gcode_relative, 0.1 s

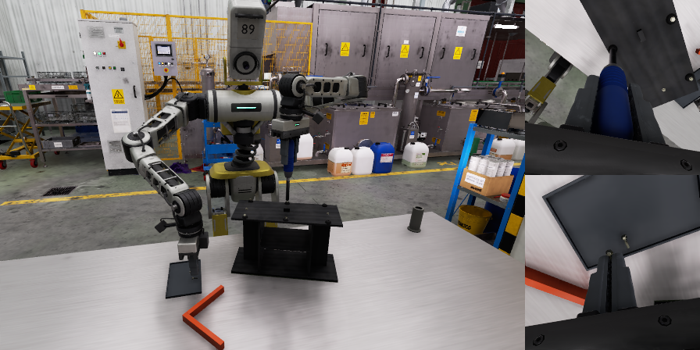R 521 -224 50, 1 2 -100, -99 17 -1, 2. L 442 70 336, -2 0 -100, 49 -87 0, 29. Base. Camera 1197 -186 570, -92 21 -34, 22 97 1

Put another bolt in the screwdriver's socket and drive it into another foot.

T1 G91 G1 X-2.2 Y6.6 Z14.9 A1.1 B-1.4 C6.9 S0.0
T2 G91 G1 X0.3 Y-0.4 Z-0.3 A0.0 B0.0 C0.0 S0.4
